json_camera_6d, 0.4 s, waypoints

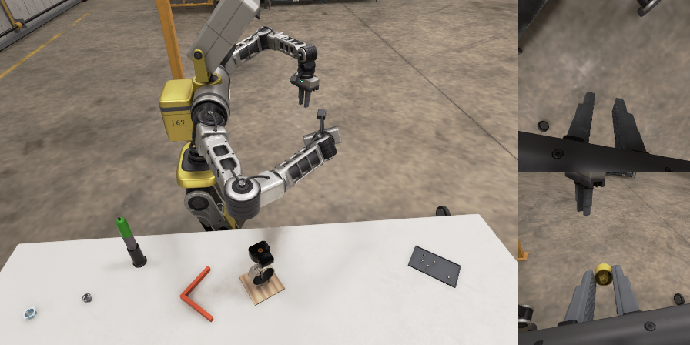R 216 -138 1057, 16 -33 93, 93 -26 -25, 21. L 194 -299 1317, 3 76 65, -59 -51 62, 23. Base. Camera 944, -3 -76 -65
{"right": {"position": [0.216, -0.138, 1.057], "rotation": [-0.325, -0.906, -0.270, 0.932, -0.259, -0.252], "gripper": 0.021}, "left": {"position": [0.194, -0.299, 1.317], "rotation": [-0.803, 0.406, -0.436, -0.595, -0.509, 0.622], "gripper": 0.023}, "base": [0.000, 0.000, 0.000]}

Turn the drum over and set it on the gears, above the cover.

{"right": {"position": [0.217, -0.138, 1.057], "rotation": [-0.325, -0.906, -0.270, 0.933, -0.259, -0.251], "gripper": 0.000}, "left": {"position": [0.195, -0.299, 1.317], "rotation": [-0.803, 0.405, -0.437, -0.595, -0.510, 0.621], "gripper": 0.023}, "base": [-0.069, 0.000, 0.000]}
